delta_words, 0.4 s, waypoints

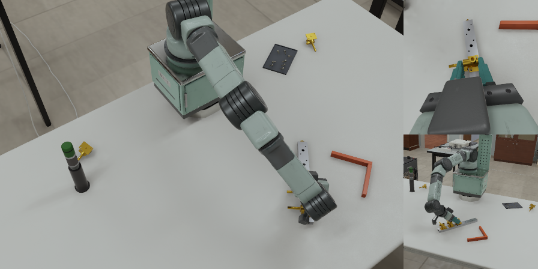R 318 1230 785, 6 64 77, 100 0 -8, 35. Camera 1276, 0 79 61, 100 0 0

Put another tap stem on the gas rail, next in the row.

R down 2 tipaway 0 close 34
